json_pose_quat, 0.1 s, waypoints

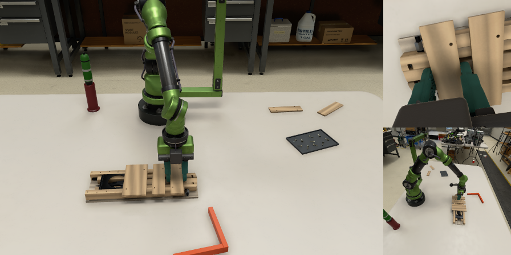R 409 64 45, 0 0 -100, 4 -100 0, 35. Camera 1177 86 723, -83 2 -56, 3 100 0
{"arm": {"position": [0.409, 0.064, 0.045], "rotation": [0.000, -1.000, -0.018, -0.002], "gripper": 0.035}}

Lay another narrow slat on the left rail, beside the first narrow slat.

{"arm": {"rotation": [-0.001, -1.000, -0.021, -0.001], "gripper": 0.040}}
